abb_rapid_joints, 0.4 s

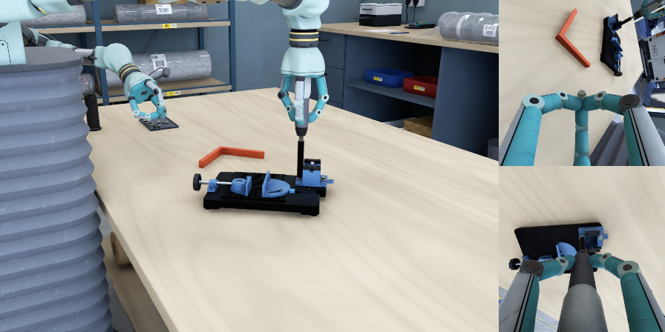R joints 98 31 -112 64 -103 92 -107, 621 -267 173, 0 0 -100, 34 -94 0, 22, tips 0 -19 145, 17 10 146, -16 9 146. L joints 30 59 -49 117 -102 48 -49, 433 147 107, 25 -78 -57, 21 -53 82, 1, tips 0 8 133, 8 -5 133, -7 -4 132. Torso joints 366. Base. Camera 49 -1140 438, 43 84 -34, 89 -46 -1
T_ROB_R: MoveAbsJ [98.1,30.8,-111.9,64.2,-103.2,91.9,-107.1], vmax, fine, tool0;
T_ROB_R: g_MoveTo 22.0;
T_ROB_R: Set_thumb [0.0,-19.2,145.3];
T_ROB_R: Set_index [16.6,10.1,145.8];
T_ROB_R: Set_middle [-15.8,9.3,145.6];
T_ROB_L: MoveAbsJ [30.4,58.8,-49.3,117.0,-102.1,48.2,-49.5], vmax, fine, tool0;
T_ROB_L: g_MoveTo 0.7;
T_ROB_L: Set_thumb [0.0,8.1,132.7];
T_ROB_L: Set_index [7.8,-4.7,132.8];
T_ROB_L: Set_middle [-6.7,-4.1,131.9];
Set_torso [366.2];
Set_base [0.0,0.0,0.0];

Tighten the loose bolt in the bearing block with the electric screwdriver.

T_ROB_R: MoveAbsJ [96.0,30.5,-111.7,63.2,-103.3,90.2,-106.8], vmax, fine, tool0;
T_ROB_R: g_MoveTo 7.2;
T_ROB_R: Set_thumb [0.0,4.8,132.1];
T_ROB_R: Set_index [-13.6,-9.7,122.8];
T_ROB_R: Set_middle [14.1,-7.0,123.7];
T_ROB_L: MoveAbsJ [30.5,58.7,-49.3,116.8,-102.1,48.3,-49.5], vmax, fine, tool0;
T_ROB_L: g_MoveTo 0.0;
T_ROB_L: Set_thumb [0.0,4.2,130.6];
T_ROB_L: Set_index [2.7,0.3,127.8];
T_ROB_L: Set_middle [-3.0,-2.1,129.1];
Set_base [0.0,-0.1,0.0];
